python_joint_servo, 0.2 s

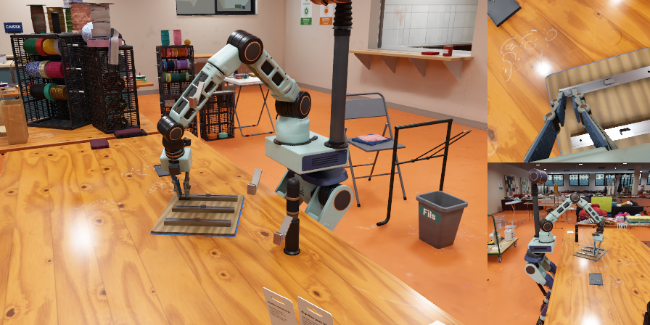R joints -28 46 -22 96 -3 55 132, 489 11 46, -19 -34 -92, -86 50 -1, 15. Torso joints 303. Base. Camera 881 1400 620, -39 -86 -31, -91 42 -2
arm.servo_j([-0.482, 0.810, -0.380, 1.682, -0.045, 0.953, 2.309])
arm.gripper.move(0.015)
torso.move(0.303)
base.move(0.000, 0.000, 0.000)

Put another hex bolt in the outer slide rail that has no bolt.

arm.servo_j([-0.484, 0.796, -0.384, 1.683, -0.047, 0.965, 2.306])
arm.gripper.move(0.019)
